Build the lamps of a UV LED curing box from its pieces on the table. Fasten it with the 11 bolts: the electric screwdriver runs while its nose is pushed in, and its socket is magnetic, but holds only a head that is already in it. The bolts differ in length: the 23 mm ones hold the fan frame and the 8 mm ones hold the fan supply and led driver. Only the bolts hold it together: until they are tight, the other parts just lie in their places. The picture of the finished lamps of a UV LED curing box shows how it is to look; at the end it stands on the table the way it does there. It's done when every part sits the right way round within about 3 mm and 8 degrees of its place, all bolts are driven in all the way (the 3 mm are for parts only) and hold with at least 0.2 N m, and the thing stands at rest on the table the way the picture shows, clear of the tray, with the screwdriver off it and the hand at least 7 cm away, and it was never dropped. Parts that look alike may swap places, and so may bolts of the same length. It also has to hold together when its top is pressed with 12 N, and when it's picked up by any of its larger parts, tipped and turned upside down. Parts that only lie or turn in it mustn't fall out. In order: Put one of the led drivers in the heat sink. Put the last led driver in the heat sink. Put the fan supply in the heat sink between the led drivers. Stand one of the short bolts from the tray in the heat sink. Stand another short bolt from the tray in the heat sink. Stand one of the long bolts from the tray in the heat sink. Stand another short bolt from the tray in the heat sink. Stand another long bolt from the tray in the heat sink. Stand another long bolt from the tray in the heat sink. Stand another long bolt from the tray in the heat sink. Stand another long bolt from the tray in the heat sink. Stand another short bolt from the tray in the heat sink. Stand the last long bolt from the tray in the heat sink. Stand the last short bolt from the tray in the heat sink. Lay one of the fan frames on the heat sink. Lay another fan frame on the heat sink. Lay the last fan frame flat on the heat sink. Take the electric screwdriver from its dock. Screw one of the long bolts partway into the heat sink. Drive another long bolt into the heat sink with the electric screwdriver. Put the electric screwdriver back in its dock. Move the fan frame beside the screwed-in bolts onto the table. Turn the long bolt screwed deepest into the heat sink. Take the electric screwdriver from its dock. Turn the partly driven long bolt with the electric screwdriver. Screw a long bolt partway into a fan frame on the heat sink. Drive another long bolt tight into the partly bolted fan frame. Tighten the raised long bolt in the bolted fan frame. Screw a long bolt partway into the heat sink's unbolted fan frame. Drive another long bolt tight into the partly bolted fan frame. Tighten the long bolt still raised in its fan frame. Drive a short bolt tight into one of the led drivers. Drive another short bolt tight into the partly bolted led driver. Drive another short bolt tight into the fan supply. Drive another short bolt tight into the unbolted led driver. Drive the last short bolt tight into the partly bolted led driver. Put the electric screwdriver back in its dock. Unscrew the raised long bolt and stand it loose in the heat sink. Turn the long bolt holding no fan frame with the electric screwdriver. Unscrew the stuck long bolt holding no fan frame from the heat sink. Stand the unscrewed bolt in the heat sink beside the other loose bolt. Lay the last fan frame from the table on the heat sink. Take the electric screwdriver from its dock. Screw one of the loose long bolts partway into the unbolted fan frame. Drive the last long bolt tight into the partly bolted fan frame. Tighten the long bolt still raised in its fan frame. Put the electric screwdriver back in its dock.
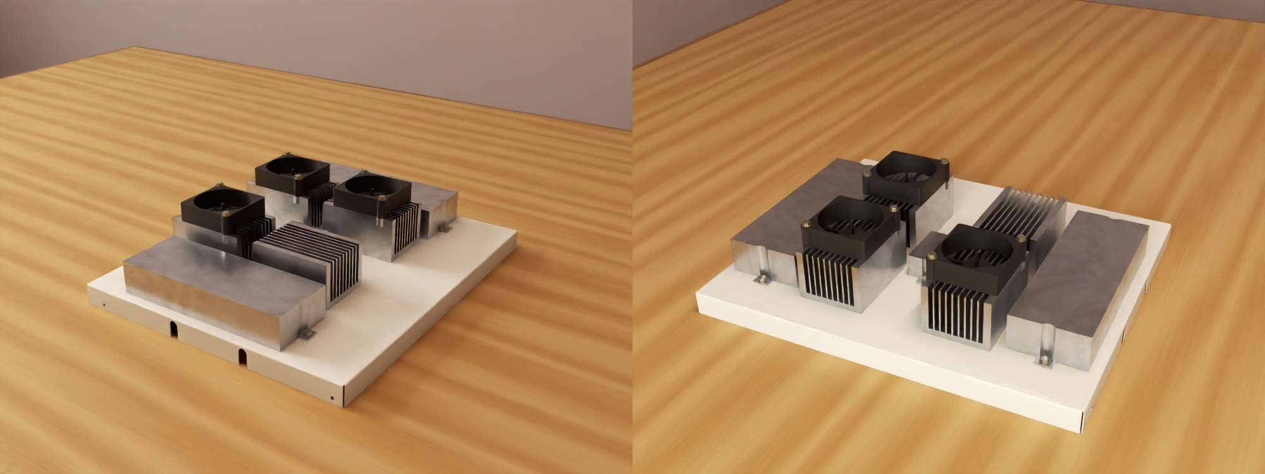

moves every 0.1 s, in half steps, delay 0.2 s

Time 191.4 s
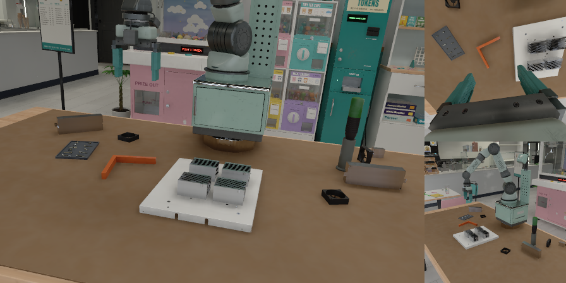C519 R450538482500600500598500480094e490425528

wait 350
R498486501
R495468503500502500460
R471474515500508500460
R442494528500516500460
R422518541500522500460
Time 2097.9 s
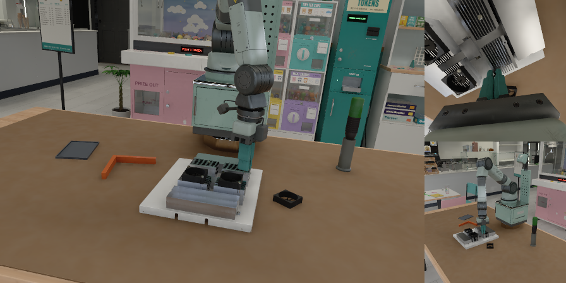C519 R526588457500600500548500588006e508454482

R498500501500490500504
R498500501500502500500
R502498499500518500500
R502498499500534500500
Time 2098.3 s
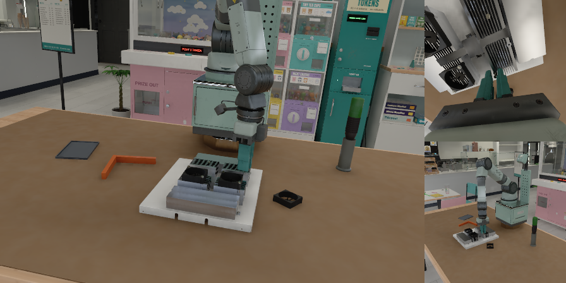C519 R526588457500600500539500592011e507454482

R499500498500552500500
R500500500500554500500
R502500499500534500500
R500500500
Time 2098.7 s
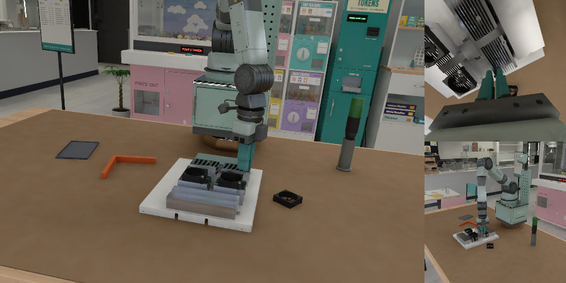C519 R526588457500600500563500577010e511453483

hold
R500500500500500500500
R500500500
R500500500500518500500
R501500502500558500500
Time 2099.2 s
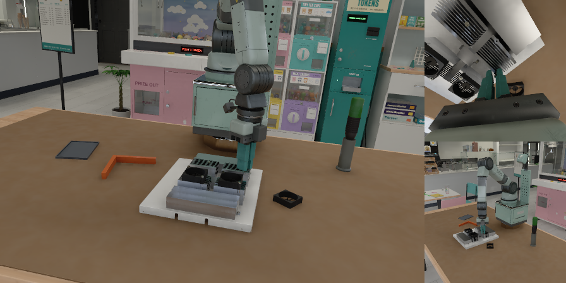C519 R526587456500600500570500571010e511453483

R501500502500590500500
R500500500500604500500
R499500498500602500500
R500500500500606500500
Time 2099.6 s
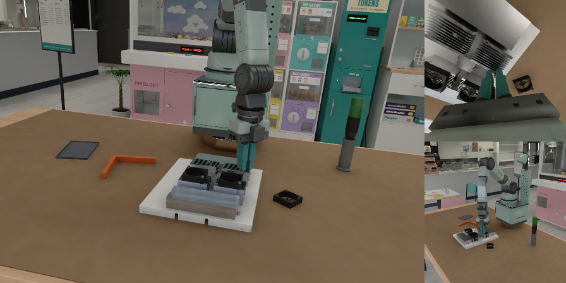C519 R526588457500600500594500534010e516452483

R500500500500604500500
R500500500500602500500
R500500500500602500500
R500500500500606500500
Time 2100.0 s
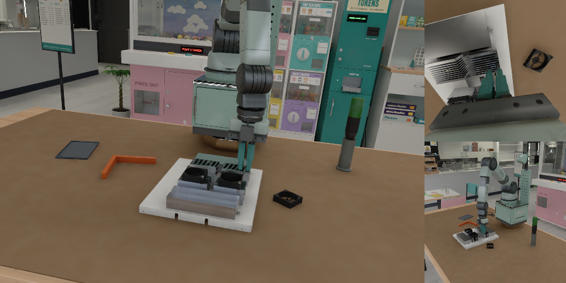C519 R526588457500600500592500461010e522452484

R500500500500598500500
R500500500500584500500
R500500500500568500500
R500500500500550500500
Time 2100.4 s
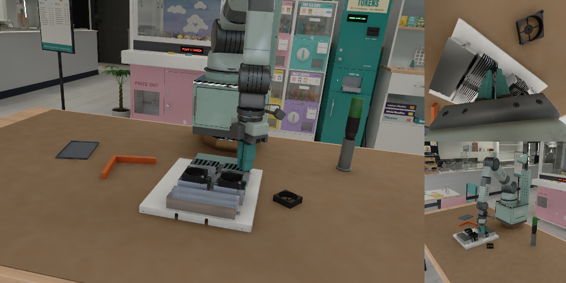C519 R526588457500600500543500410010e527452485

R502500499500532500490
hold
hold
hold
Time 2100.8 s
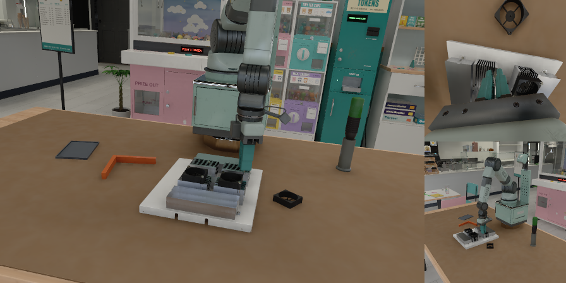C519 R526588456500600500512500401010e530452485

hold
hold
R500500500500496500500
R500500500500490500500
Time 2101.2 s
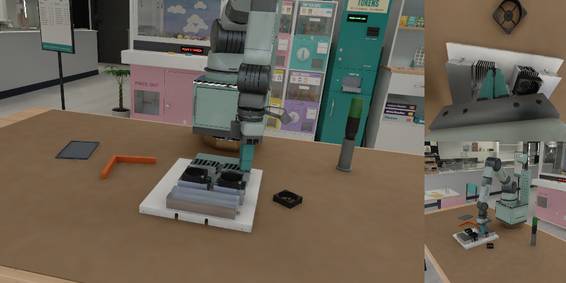C519 R526588457500600500512500401006e530452485

R500500500500482500500
R499500498500480500500
R499500498500480500500
R499500498500480500500
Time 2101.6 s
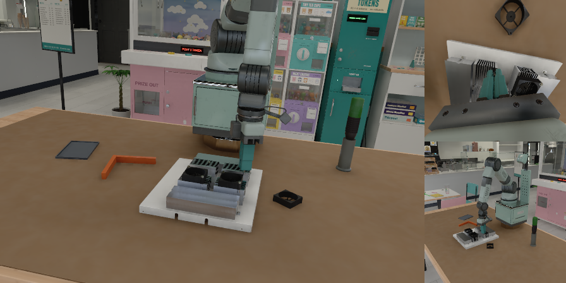C519 R526588457500600500521500402006e529452485

R499500498500480500500
R499500498500480500500
R499500498498480501500
R499500498498480501500
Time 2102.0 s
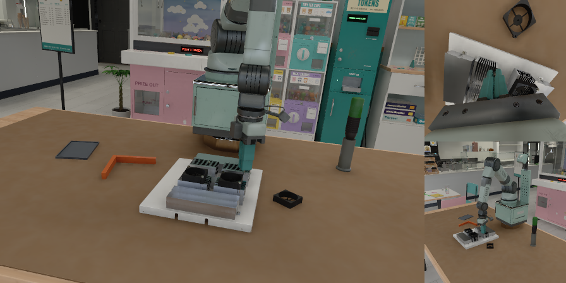C519 R526588457501600501534500406006e528452485

R499500498498480501500
R499500498500480500500
R500500500500480500500
R500500500500480500500
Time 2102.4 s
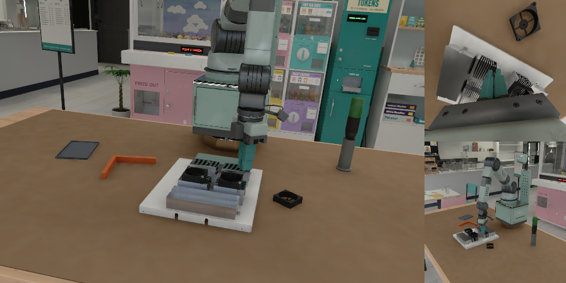C519 R526588457500600500548500412006e527452485

R500500500498480501500
R497500499500480500500
R497500499500478500500
R497500499500480500500
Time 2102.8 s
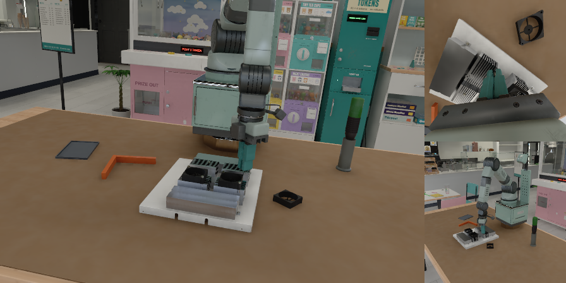C519 R526588457500600500560500420006e526452484

R499500498498480501500
R497500499500480500500
R497500499500480500500
R497500499500480500500
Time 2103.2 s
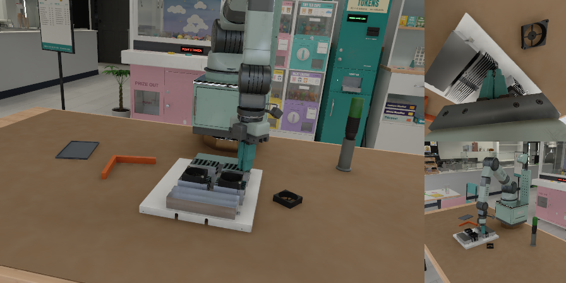C519 R526588457500600500571500430006e524452484

R497500499498480501500
R497502499498480501500
R497502499498480501500
R499500498500480500500
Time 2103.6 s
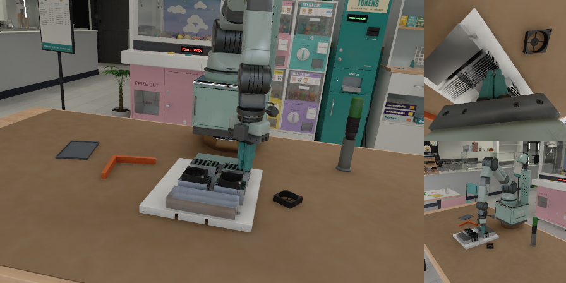C519 R526587457501600500581499441006e523452484

R499500498500480500500
R499500498500480500500
R500500500498482501500
R500502500498480501500
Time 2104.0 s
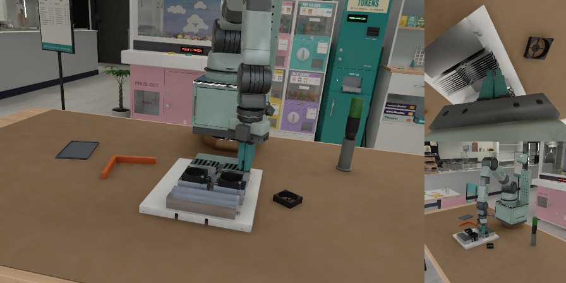C519 R526587457501600500588500453006e522452484

R500502500500480500500e489502498
R500502500500480500500
R500502500500480500500
R500502500500480500500
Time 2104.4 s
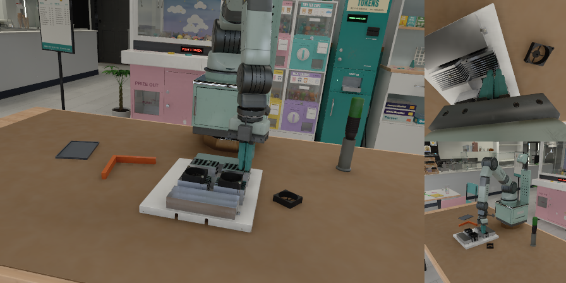C519 R526587457500600500594500466006e520452484

R499502498500480500500
R499502498500480500500
R499502498500480500500
R499502498500480500500
